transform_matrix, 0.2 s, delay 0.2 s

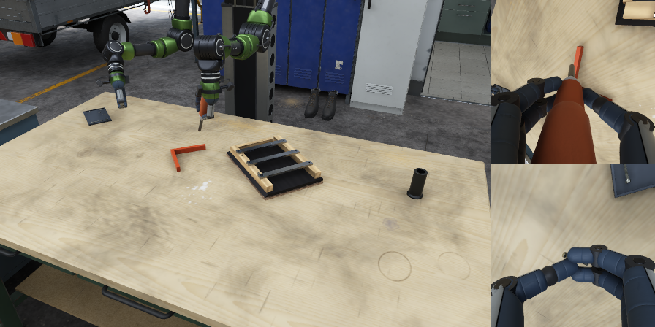R 539 -301 74, 14 14 -98, -75 -63 -20, 0, tips 0 -4 128, 12 3 130, -12 4 130. L 668 157 191, -28 -40 -88, 61 63 -48, 19, tips 0 16 144, 12 -21 146, -12 -19 146. Base. Camera 1759 776 764, -78 -33 -53, -39 92 0
right matrix: 0.644 -0.752 0.144 0.539 -0.765 -0.629 0.138 -0.301 -0.013 -0.199 -0.980 0.074; gripper: 0.000; thumb: 0.000 -0.004 0.128; index: 0.012 0.003 0.130; middle: -0.012 0.004 0.130
left matrix: -0.743 0.609 -0.279 0.668 0.667 0.632 -0.395 0.157 -0.064 -0.479 -0.875 0.191; gripper: 0.019; thumb: 0.000 0.016 0.144; index: 0.012 -0.021 0.146; middle: -0.012 -0.019 0.146
base: 0.000 0.000 0.000

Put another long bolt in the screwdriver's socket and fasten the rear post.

right matrix: 0.854 -0.487 0.186 0.540 -0.515 -0.841 0.163 -0.255 0.077 -0.235 -0.969 0.084; thumb: 0.000 -0.004 0.127; index: 0.012 0.003 0.129; middle: -0.012 0.002 0.129
left matrix: -0.802 0.469 -0.371 0.635 0.596 0.581 -0.554 0.054 -0.044 -0.666 -0.745 0.189; gripper: 0.004; thumb: 0.000 -0.004 0.135; index: 0.012 -0.003 0.140; middle: -0.012 -0.001 0.139
